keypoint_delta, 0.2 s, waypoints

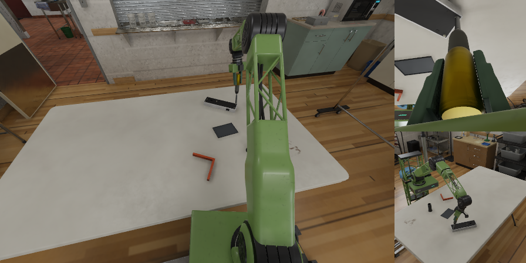R 289 559 959, 15 93 -33, 89 1 45, 34. Base. Head 2 48. Camera 747, 0 74 67, 100 0 0

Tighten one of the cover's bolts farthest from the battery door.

R500503500512498501491500498 B500500500
